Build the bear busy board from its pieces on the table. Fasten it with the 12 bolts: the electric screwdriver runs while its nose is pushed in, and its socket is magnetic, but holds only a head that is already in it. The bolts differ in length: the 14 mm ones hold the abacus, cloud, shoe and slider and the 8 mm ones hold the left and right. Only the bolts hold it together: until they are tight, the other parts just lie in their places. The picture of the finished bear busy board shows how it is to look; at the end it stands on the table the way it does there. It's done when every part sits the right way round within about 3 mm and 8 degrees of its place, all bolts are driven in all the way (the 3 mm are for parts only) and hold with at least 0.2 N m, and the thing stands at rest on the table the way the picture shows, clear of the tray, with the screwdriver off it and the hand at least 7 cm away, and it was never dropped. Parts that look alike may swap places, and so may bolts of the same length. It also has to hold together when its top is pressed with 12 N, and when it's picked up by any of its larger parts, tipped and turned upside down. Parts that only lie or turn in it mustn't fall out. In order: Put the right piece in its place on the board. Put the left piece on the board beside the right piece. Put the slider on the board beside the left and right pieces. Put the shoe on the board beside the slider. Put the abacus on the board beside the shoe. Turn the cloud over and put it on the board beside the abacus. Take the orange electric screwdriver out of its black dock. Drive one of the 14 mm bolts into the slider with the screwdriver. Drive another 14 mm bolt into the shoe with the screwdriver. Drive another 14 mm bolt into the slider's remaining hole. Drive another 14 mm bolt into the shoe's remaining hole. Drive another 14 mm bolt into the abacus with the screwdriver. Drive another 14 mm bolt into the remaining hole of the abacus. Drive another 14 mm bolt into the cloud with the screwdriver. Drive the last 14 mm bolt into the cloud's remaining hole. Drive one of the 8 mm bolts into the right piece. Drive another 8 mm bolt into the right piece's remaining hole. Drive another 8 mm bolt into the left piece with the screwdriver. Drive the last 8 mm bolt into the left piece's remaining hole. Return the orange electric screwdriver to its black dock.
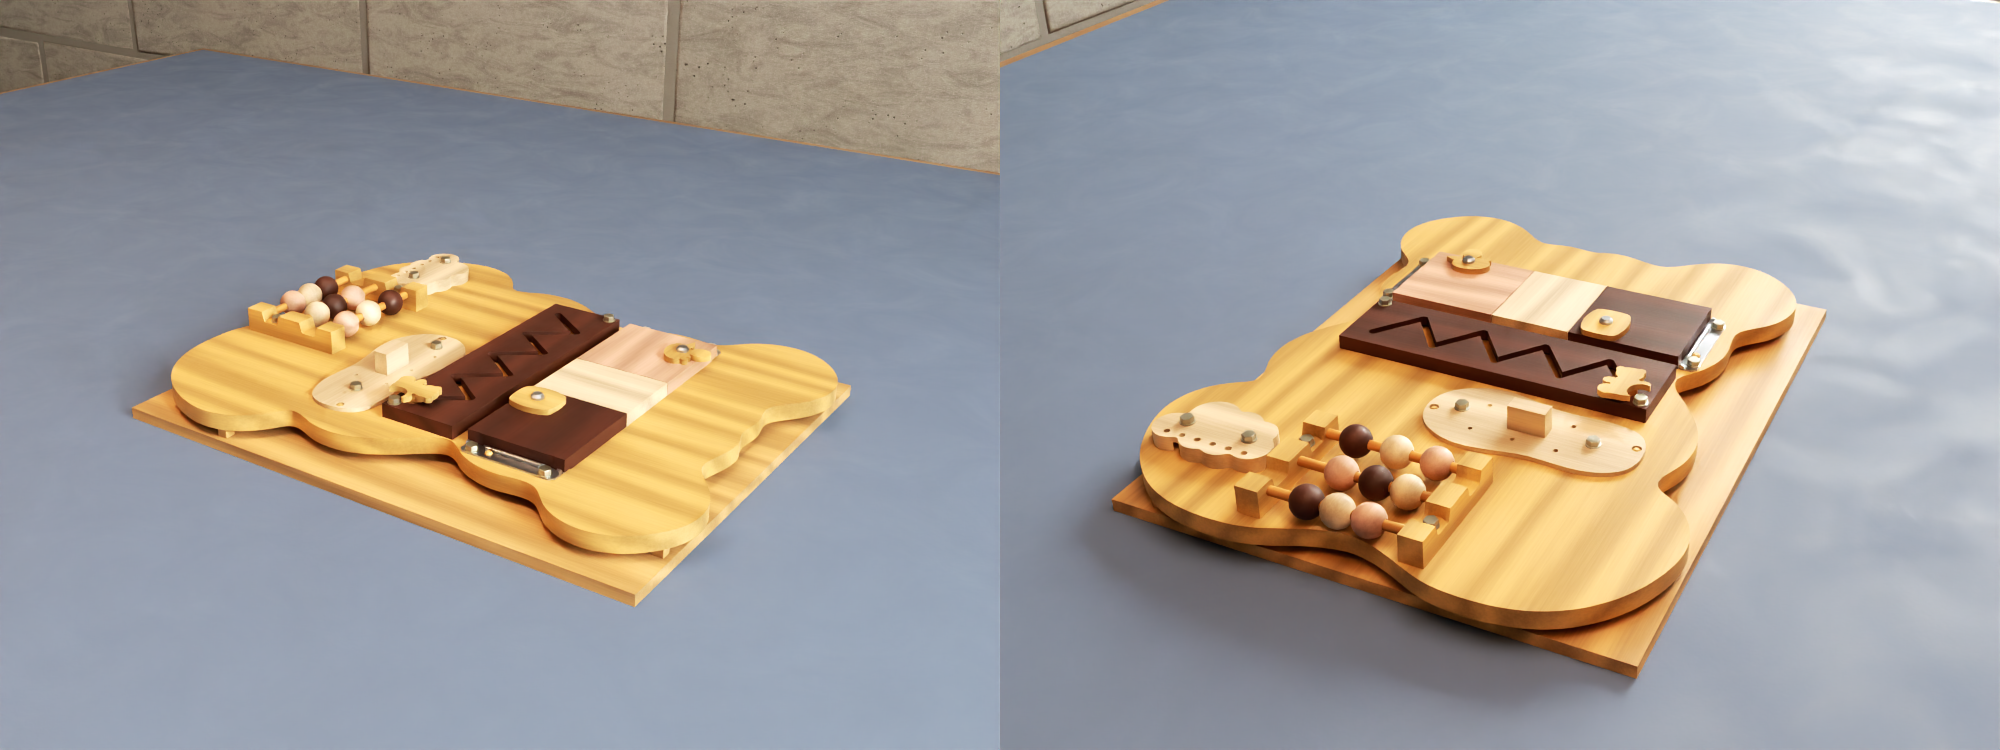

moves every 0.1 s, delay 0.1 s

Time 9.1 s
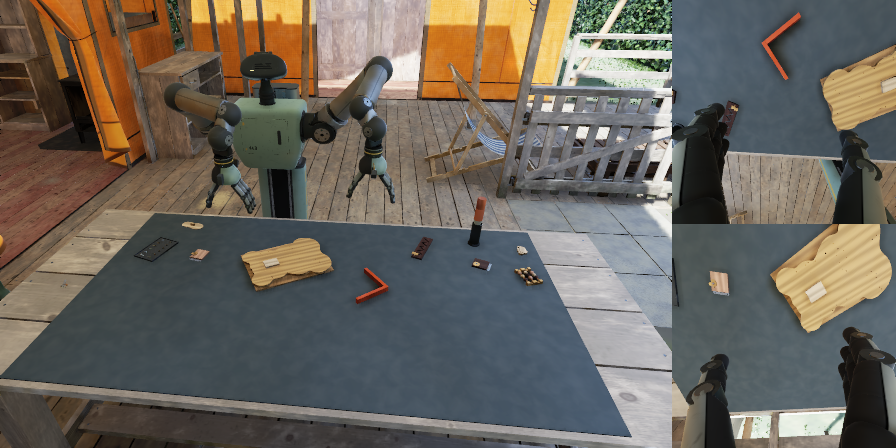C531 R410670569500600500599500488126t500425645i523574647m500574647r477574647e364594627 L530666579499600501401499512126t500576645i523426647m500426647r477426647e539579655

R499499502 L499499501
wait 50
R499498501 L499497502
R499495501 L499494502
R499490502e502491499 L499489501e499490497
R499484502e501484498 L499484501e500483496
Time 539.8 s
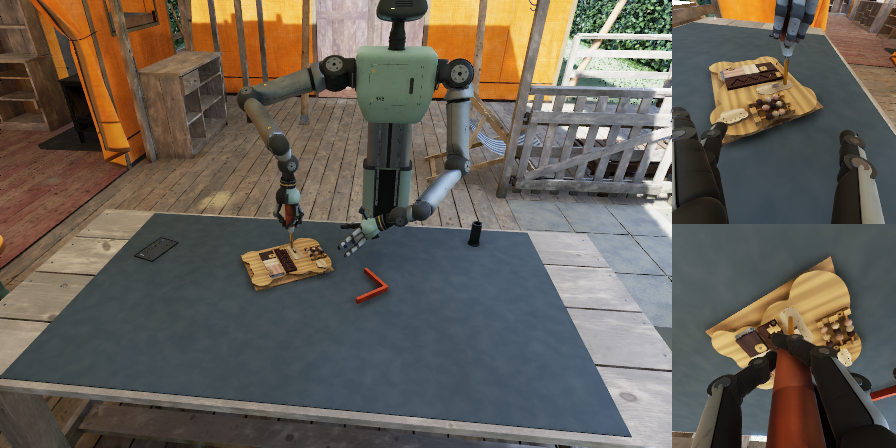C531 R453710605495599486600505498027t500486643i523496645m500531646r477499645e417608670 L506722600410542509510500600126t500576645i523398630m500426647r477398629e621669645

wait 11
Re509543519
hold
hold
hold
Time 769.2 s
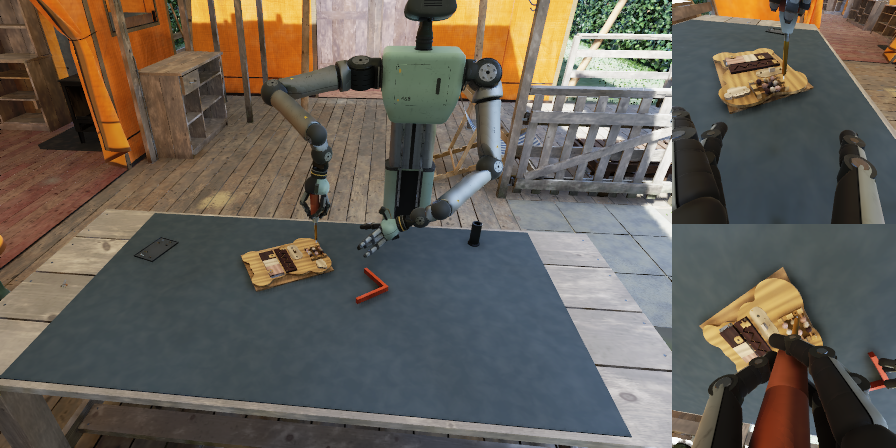C531 R478699605484598488599516495027t500486644i523493644m500530646r477498645e443600662 L525723601410542511513500599126t500576645i523398630m500426647r477398629e648665633

R504503502500500506500
R508506503501500508500r500498499
R510508502501500509500e514508469
R509506500500500508500 Le500498496
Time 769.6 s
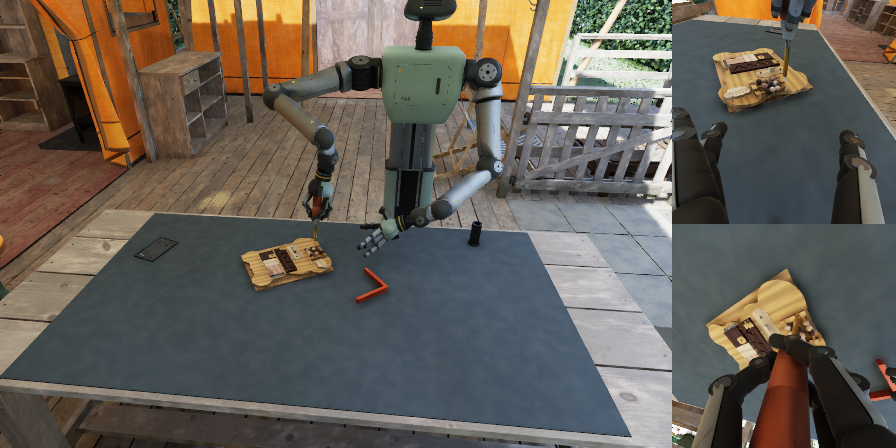C531 R480702606473596489596526496027t500486644i523493644m500530646r477498645e446603653 L525723601410542511513500599126t500576645i523398630m500426647r477398629e649665633

R505503500
R502502502e503497494
R501501503
R502499501e501495495
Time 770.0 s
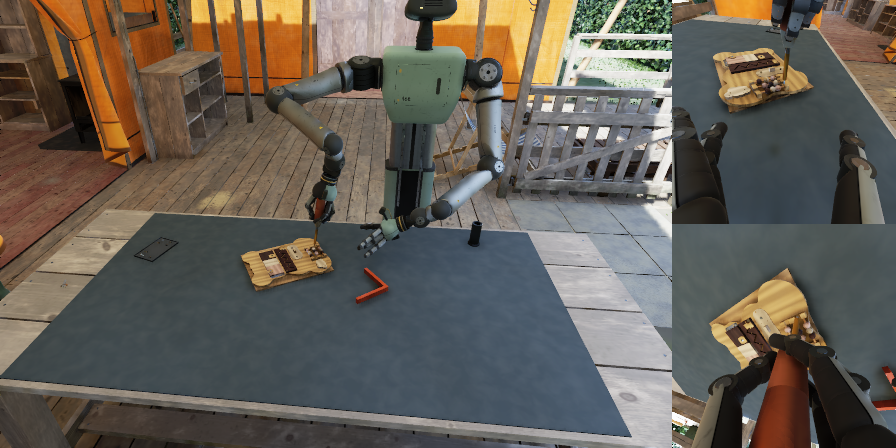C531 R481704606470595489595530495027t500486644i523493644m500530646r477498645e448603649 L525723601410542511513500599126t500576645i523398630m500426647r477398629e649664632

R503499501
R503499500e502496495
R503499500
Re502495496
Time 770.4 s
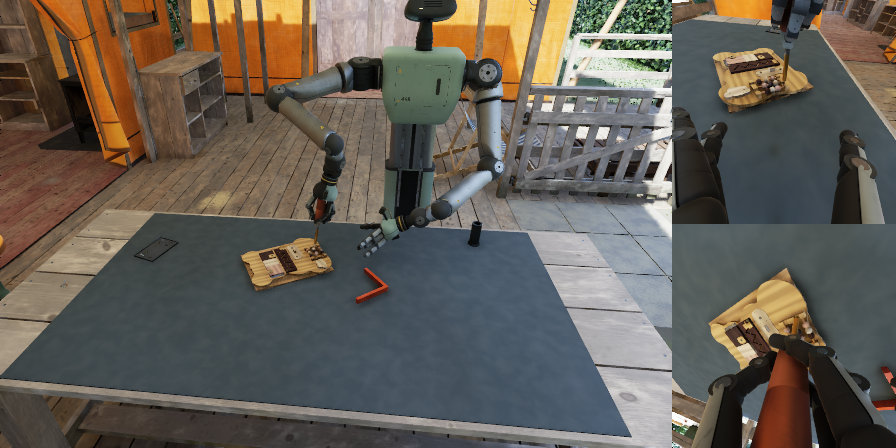C531 R481704606470595489595530496027t500486644i523493644m500530647r477498645e449601647 L525723601410542511513500599126t500576645i523398630m500426647r477398629e649665632

R501498501
R498499501500500498500
R494499502500500495500
R490500502499500492500
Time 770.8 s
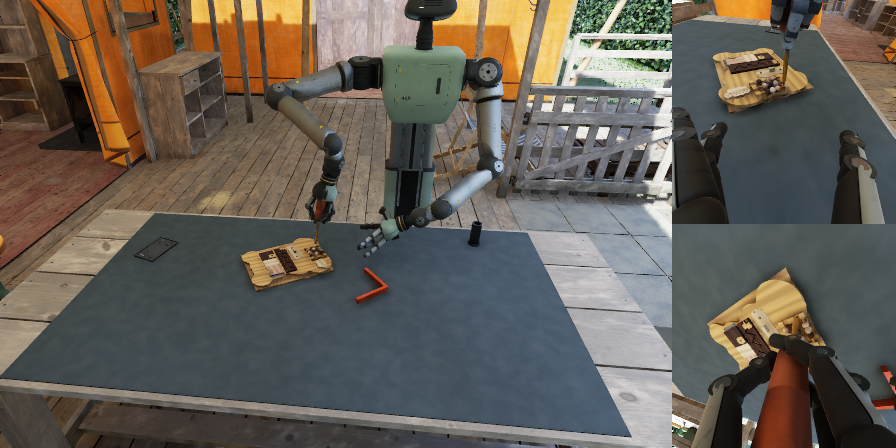C531 R480704606473596489596527496027t500486644i523493644m500530647r477498645e447599650 L525723601410542511513500599126t500576645i523398630m500426647r477398629e649664632

R487501502499500490500
R490501502500500492500
R495500501t500523487
hold
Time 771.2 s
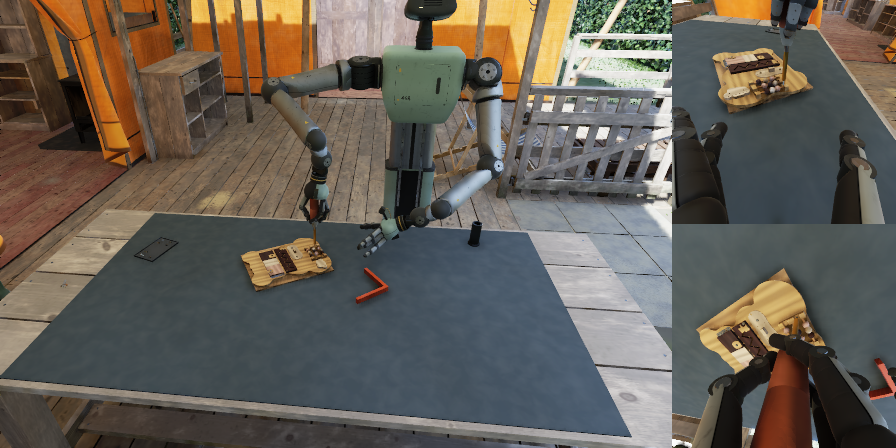C531 R476704606484598488599516495027t500486644i523493644m500531647r477498645e443598660 L525723601410542511513500599126t500576645i523398630m500426647r477398629e649664632

hold
hold
hold
hold
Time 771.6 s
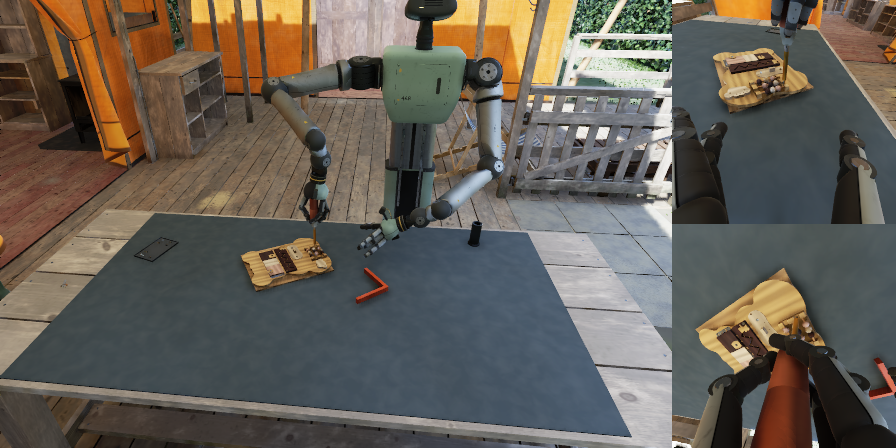C531 R476704606484598489599516495027t500486644i523493644m500531647r477498645e443598660 L525723601410542511513500599126t500576645i523398630m500426647r477398629e649664632

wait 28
Rr500497498
hold
R501499501r500498499
R501498501
R501496501
R501495501
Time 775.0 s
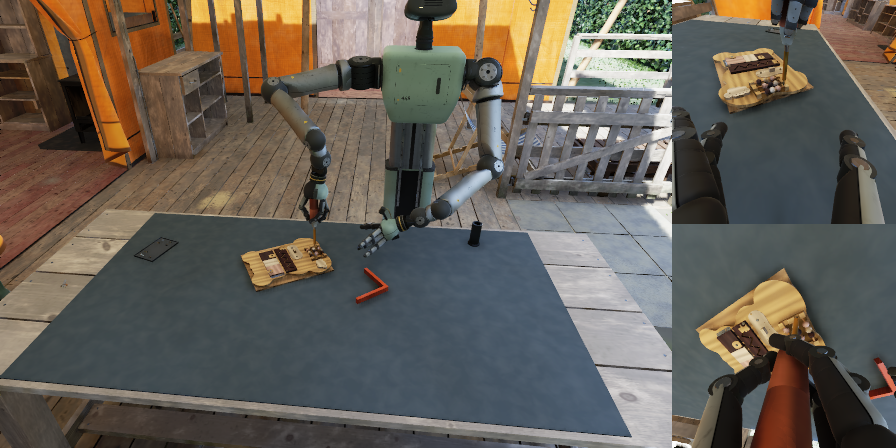C531 R476704606484598489599516495027t500486644i523493644m500531647r477498645e443597660 L525723601410542511513500599126t500576645i523398630m500426647r477398629e649664632

R501495500
hold
R502497501
hold
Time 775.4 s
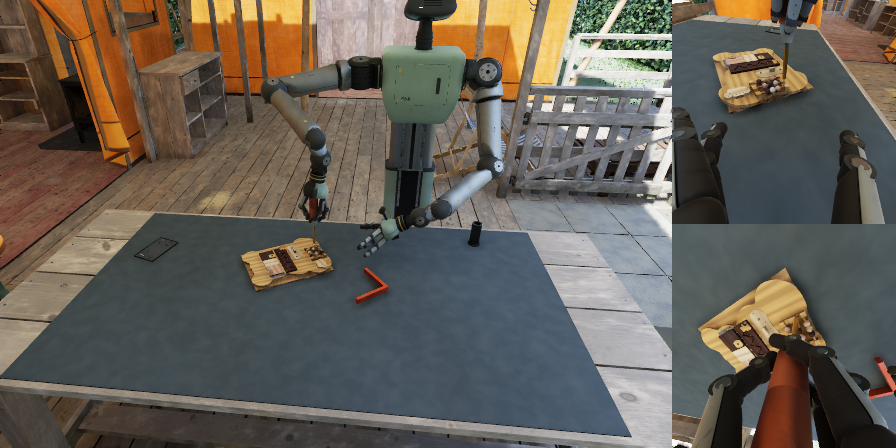C531 R476703606483598489599516495027t500486644i523493644m500531647r477498645e443597660 L525723601410542511513500599126t500576645i523398630m500426647r477398629e649664632

Ri500497498
hold
Rm500466488
Ri500498499
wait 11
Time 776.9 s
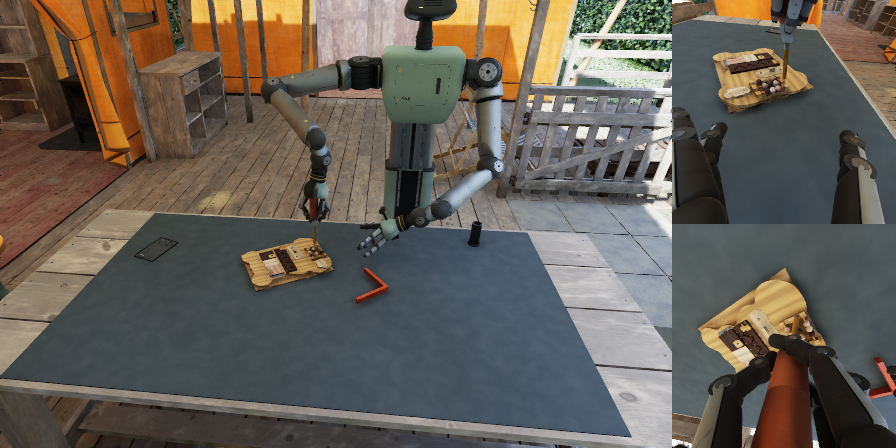C531 R476703606483598489599516495027t500486644i523493644m500531647r477498645e443597660 L525723601410542511513500599126t500576645i523398630m500426647r477398629e649664632

hold
hold
hold
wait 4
Ri500499500
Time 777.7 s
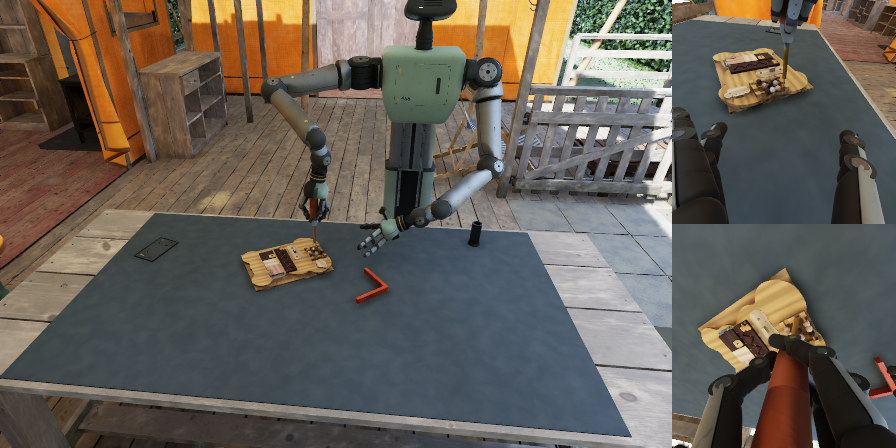C531 R476703606483598489599516495027t500486644i523493644m500531647r477498645e443597660 L525723601410542511513500599126t500576645i523398630m500426647r477398629e649664632

hold
hold
Rt500523488i500498499
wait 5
R502498501
R506497501500500503500
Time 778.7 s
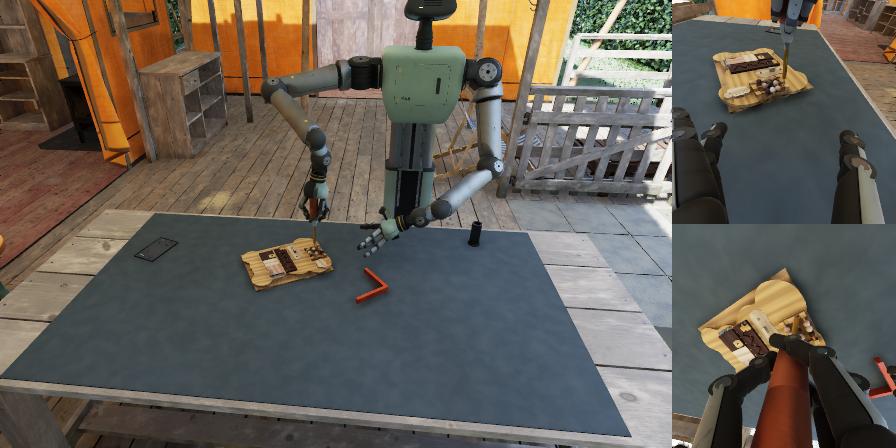C531 R476703606483598489599516495027t500486644i523493644m500530647r477498645e443597660 L525723601410542511513500599126t500576645i523398630m500426647r477398629e649664632

R510497500500500506500
R513498500500500508500
R512499501500500508500e514502469
R508500501500500505500 Le498500499
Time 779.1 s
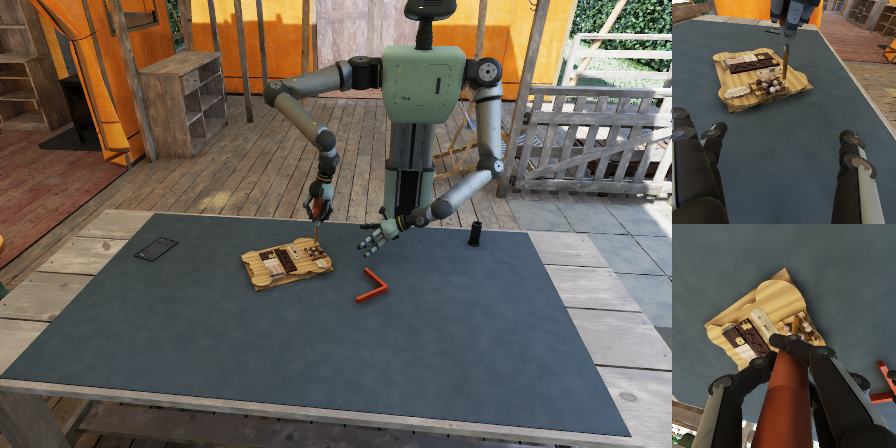C531 R481703606473596489596526495027t500486644i523493644m500531647r477498645e447599649 L525723601410542511513500599126t500576645i523398630m500426647r477398629e649666632

R503500500
R501501502500500501500
R500503503
R502499501
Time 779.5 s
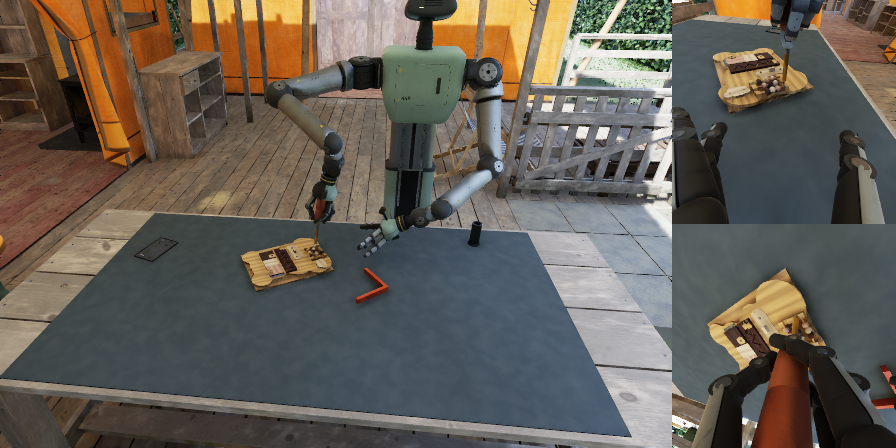C531 R481704606471595489596529495027t500486644i523493644m500531647r477498645e449598647 L525723601410542511513500599126t500576645i523398630m500426647r477398629e649664632

R503499501i500497499
R503498500
hold
hold
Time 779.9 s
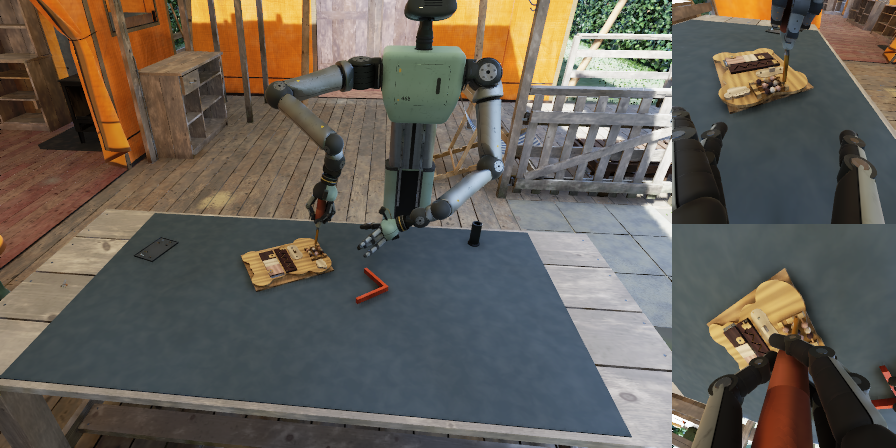C531 R482704606471595489596529496027t500486644i523493644m500530647r477498645e449598646 L525723601410542511513500599126t500576645i523398630m500426647r477398629e649664632

R500498501500500499500
R497498501500500497500
R494498501500500494500
R490499502499500491500
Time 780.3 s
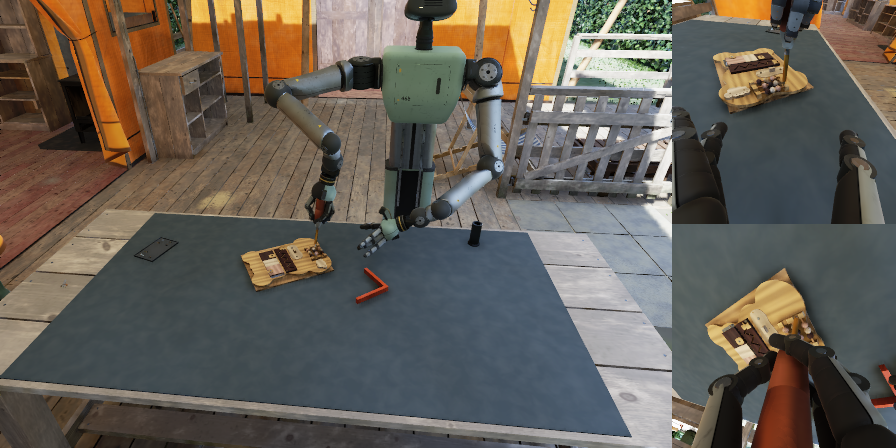C531 R480704606475596489597524496027t500486644i523493644m500530647r477498645e447597650 L525723601410542511513500599126t500576645i523398630m500426647r477398629e649664632

R488499502499500490500i500497498
R492498502499500493500
R498497501
Ri500498499
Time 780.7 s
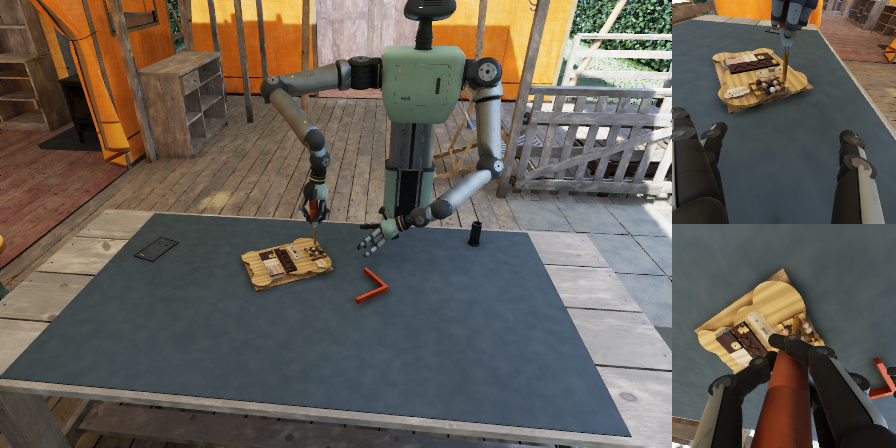C531 R476705606485598488599514495027t500486644i523493644m500530647r477498645e443596660 L525723601410542511513500599126t500576645i523398630m500426647r477398629e649664632

hold
hold
hold
hold
hold
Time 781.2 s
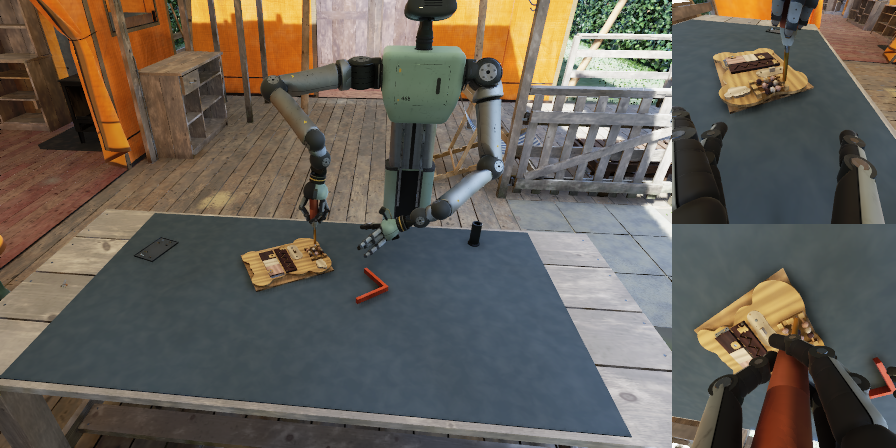C531 R477704606485598488599515495027t500486644i523493644m500530647r477498645e443596660 L525723601410542511513500599126t500576645i523398630m500426647r477398629e649664632

hold
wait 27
R501499501
R501501501
R501503501
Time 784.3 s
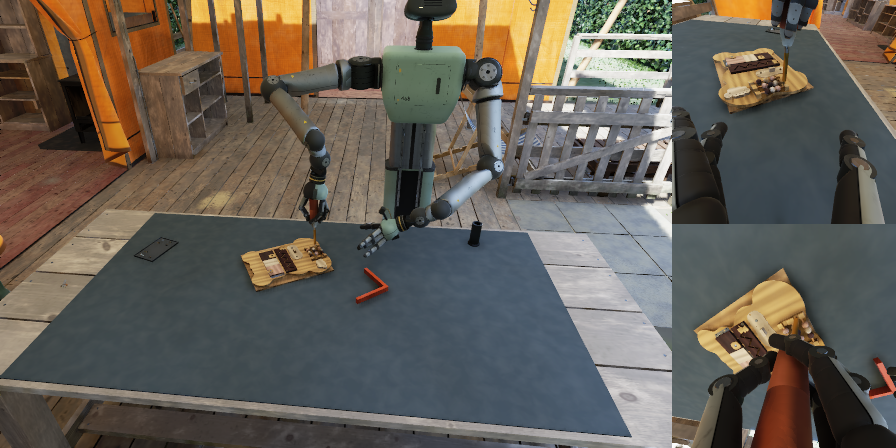C531 R476705606485598488599515495027t500486644i523493644m500530647r477498645e443596660 L525723601410542511513500599126t500576645i523398630m500426647r477398629e649664632

R501504501t500522488
R501504501
R501504501
R501503501
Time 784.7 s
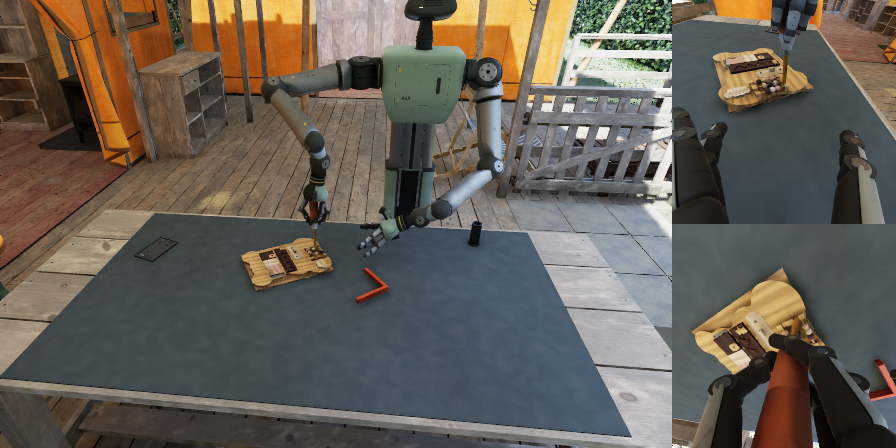C531 R477707606485598488599515495027t500486644i523493644m500530647r477498645e443597659 L525723601410542511513500599126t500576645i523398630m500426647r477398629e649664632

hold
R501502501
Rr500499500
R501502501
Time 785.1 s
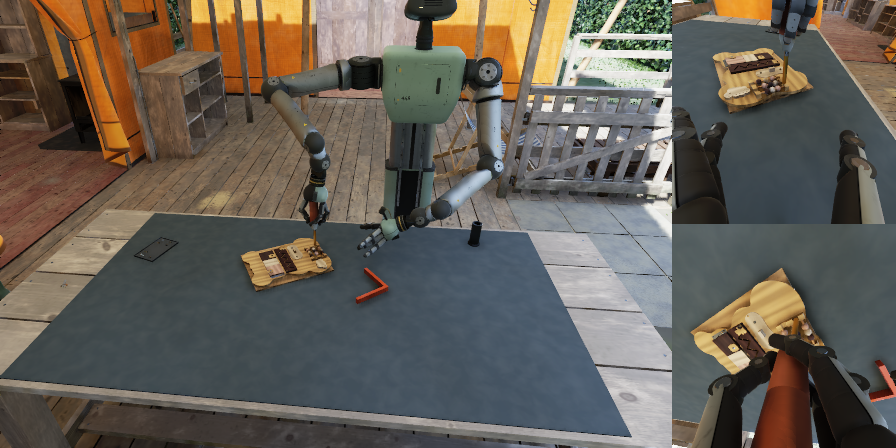C531 R477707606485598488599514495027t500486644i523493644m500530647r477498645e443597659 L525723601410542511513500599126t500576645i523398630m500426647r477398629e648664632

R501503501
Rr500498499
hold
hold
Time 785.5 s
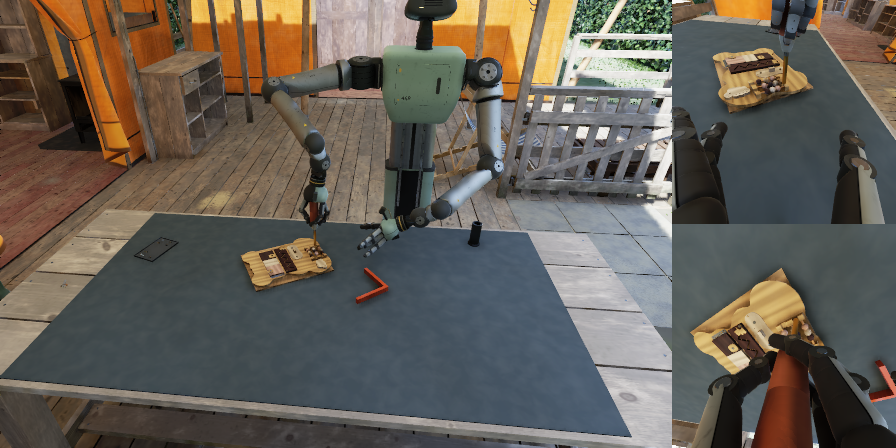C531 R477707606485598488599514495027t500486644i523493644m500530647r477498645e443597659 L525723601410542511513500599126t500576645i523398630m500426647r477398629e648664632

hold
R501503501
hold
hold
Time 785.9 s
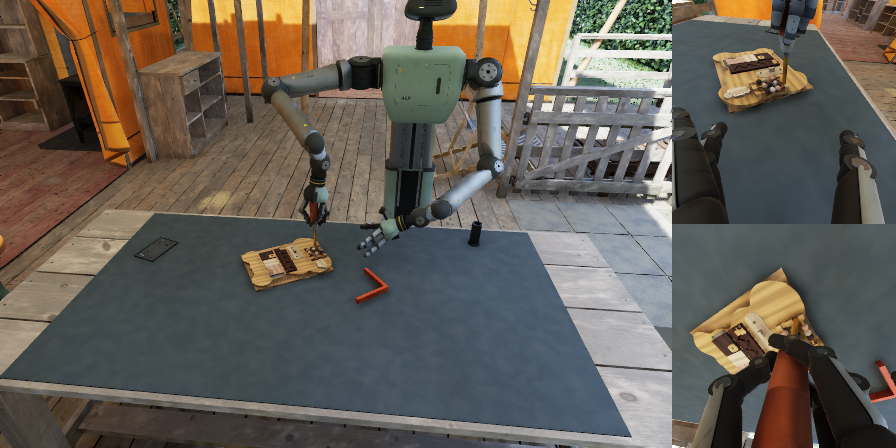C531 R477708606485598488599514495027t500486644i523493644m500530647r477498645e443597659 L525723601410542511513500599126t500576645i523398630m500426647r477398629e648664632

hold
hold
R501503501
hold
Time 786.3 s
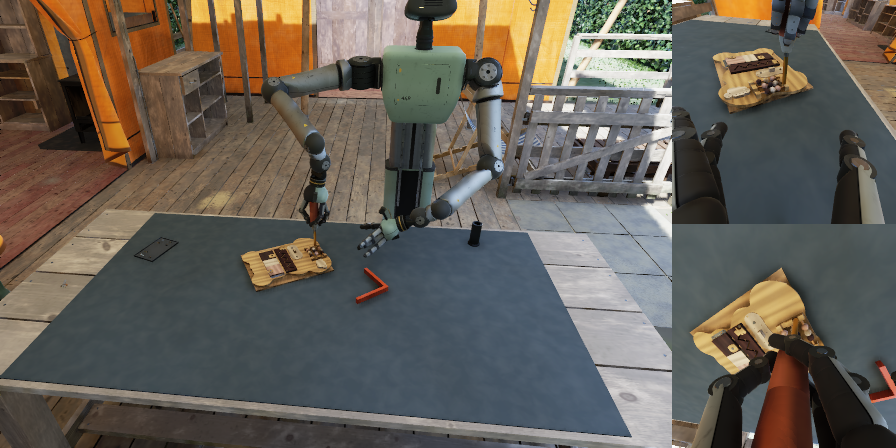C531 R477708606485598488599514495027t500486644i523493644m500530647r477498645e443597659 L525723601410542511513500599126t500576645i523398630m500426647r477398629e648664632

hold
hold
R500503502
hold
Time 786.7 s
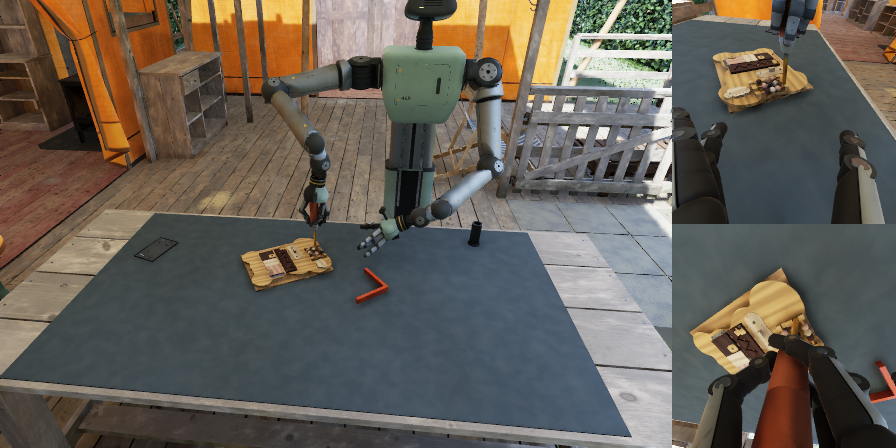C531 R477708606485598488599514495027t500486644i523493644m500530647r477498645e443597659 L525723601410542511513500599126t500576645i523398630m500426647r477398629e648664632

R501503501
R501503501
hold
hold
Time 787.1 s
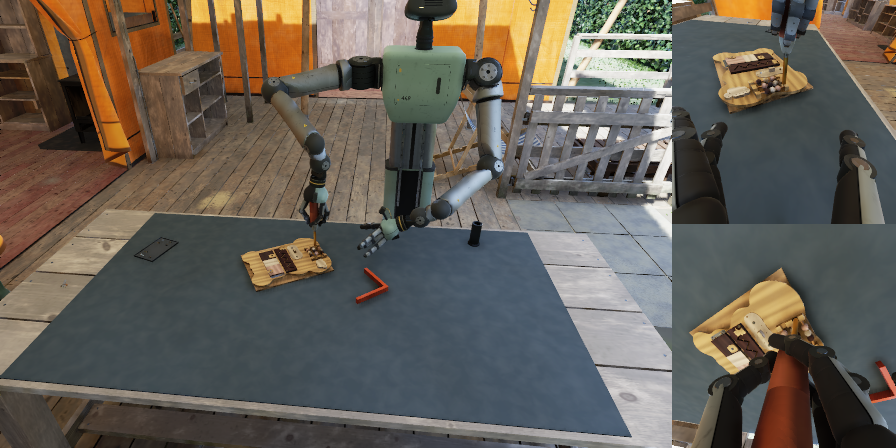C531 R477708606485598488599514495027t500486644i523493644m500530647r477498645e443597659 L525723601410542511513500599126t500576645i523398630m500426647r477398629e648664632

hold
R501503501
hold
hold
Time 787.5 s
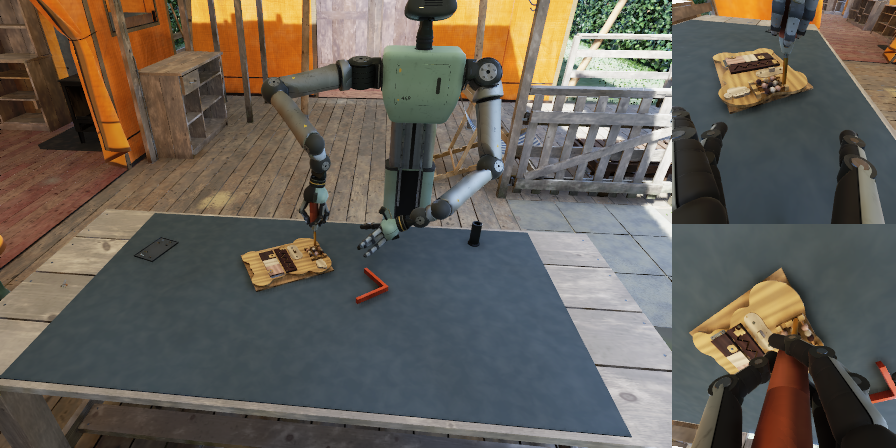C531 R477708606485598488599514495027t500486644i523493644m500530647r477498645e443598659 L525723601410542511513500599126t500576645i523398630m500426647r477398629e648664632

R500503502
hold
R501503501
R501503501
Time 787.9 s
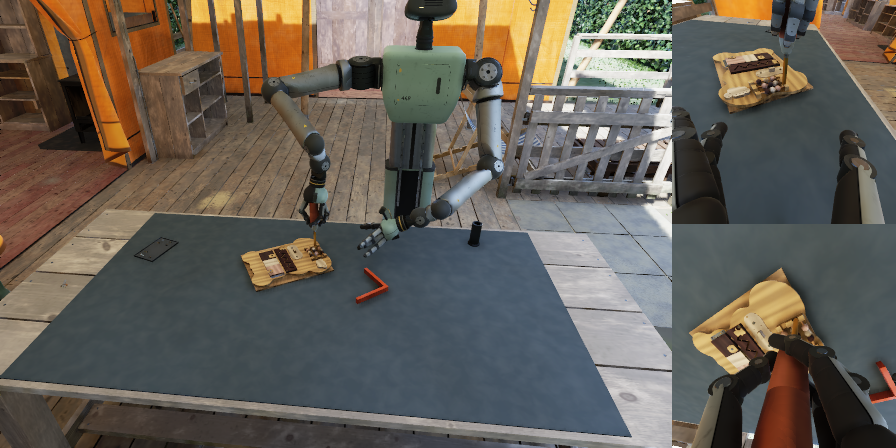C531 R477708606485598488599514495027t500486644i523493644m500530647r477498645e443598659 L525723601410542511513500599126t500576645i523398630m500426647r477398629e648664632

hold
R501504502
hold
hold
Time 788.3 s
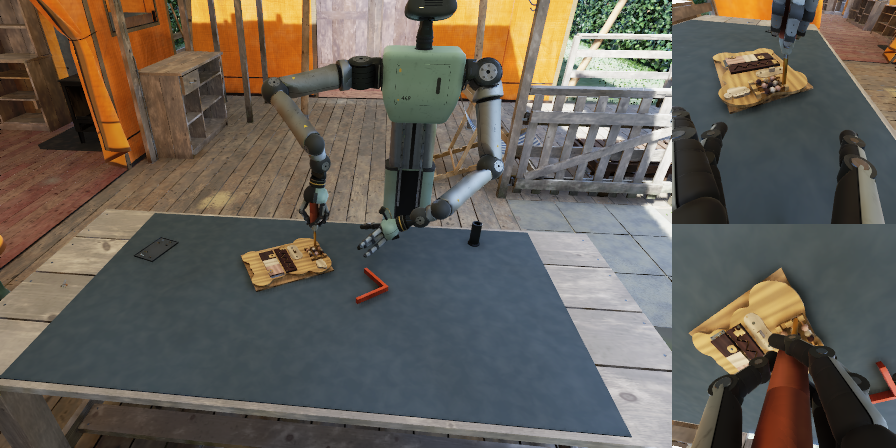C531 R477708606485598488599514495027t500486644i523493644m500530647r477498645e443598659 L525723601410542511513500599126t500576645i523398630m500426647r477398629e648664632

R500503501
Ri500499499
hold
R501503502
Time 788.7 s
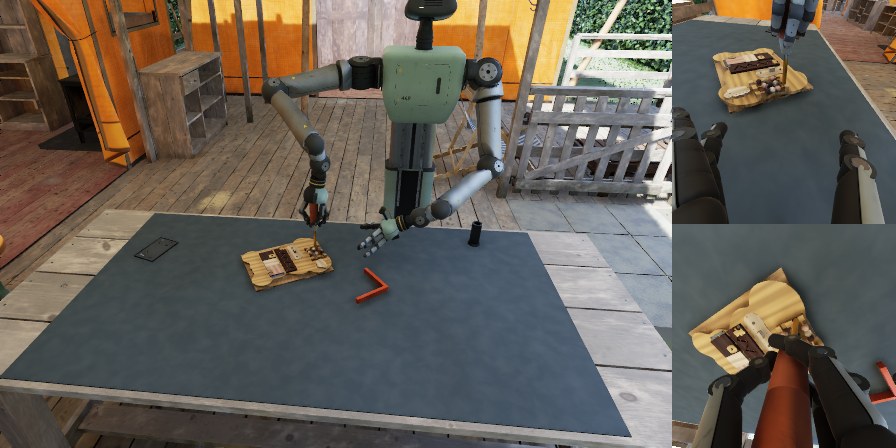C531 R477709606485598488599514495027t500486644i523493644m500530647r477498645e443598659 L525723601410542511513500599126t500576645i523398630m500426647r477398629e648664632

hold
Ri500499500
hold
R501503501
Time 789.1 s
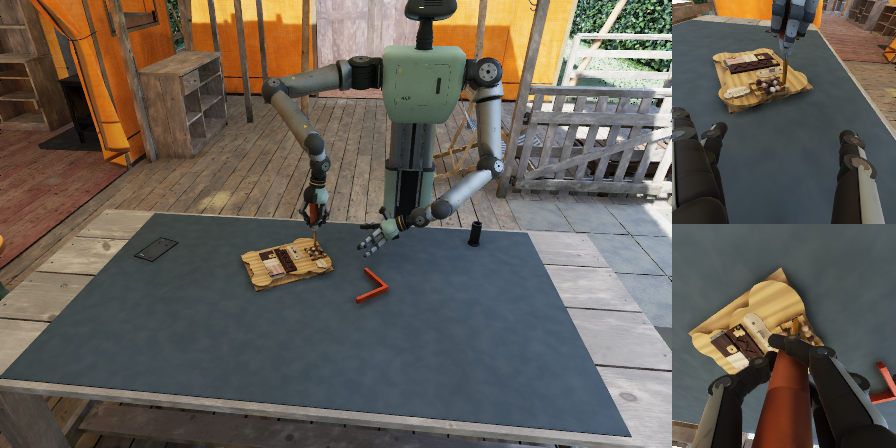C531 R477709606485598488599514496027t500486644i523492643m500531647r477499645e443598659 L525723601410542511513500599126t500576645i523398630m500426647r477398629e648664632

R500504502i500501500r500497499
Ri500499500r500498499
hold
R501503501i500499500
